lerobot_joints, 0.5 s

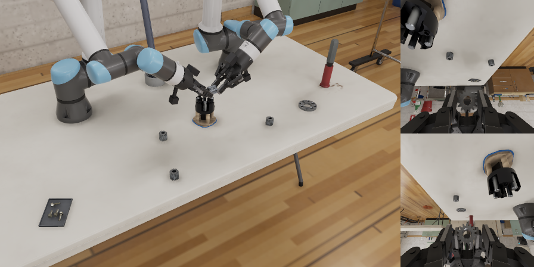R joints 8 5 120 134 41 -78, 495 -42 223, 0 76 -65, -100 0 1, 47. L joints 10 7 119 138 41 -75, 496 24 222, 0 -77 -64, 100 0 1, 32. Camera 1531 -727 985, -66 43 -61, 54 84 1
{"right_j1.pos": 7.7, "right_j2.pos": 4.9, "right_j3.pos": 120.1, "right_j4.pos": 134.1, "right_j5.pos": 40.8, "right_j6.pos": -77.8, "right_grip.pos": 55, "left_j1.pos": 9.9, "left_j2.pos": 6.9, "left_j3.pos": 119.2, "left_j4.pos": 137.9, "left_j5.pos": 40.8, "left_j6.pos": -74.7, "left_grip.pos": 37}

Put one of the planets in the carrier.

{"right_j1.pos": 4.3, "right_j2.pos": 0.8, "right_j3.pos": 122.9, "right_j4.pos": 128.9, "right_j5.pos": 46.2, "right_j6.pos": -62.7, "right_grip.pos": 55, "left_j1.pos": 8.9, "left_j2.pos": 5.6, "left_j3.pos": 119.5, "left_j4.pos": 134.9, "left_j5.pos": 41.9, "left_j6.pos": -77.2, "left_grip.pos": 24}
